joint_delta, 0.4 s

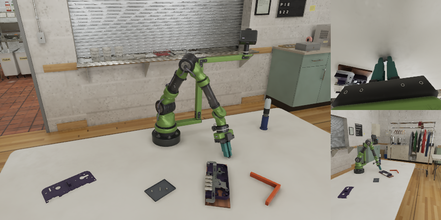R joints -22 27 31 133 -90 30 104, 272 251 17, 37 10 -92, -24 97 1, 12. Camera 1160 -344 725, -88 26 -40, 29 96 -2

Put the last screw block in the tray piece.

R492492491500516494489496
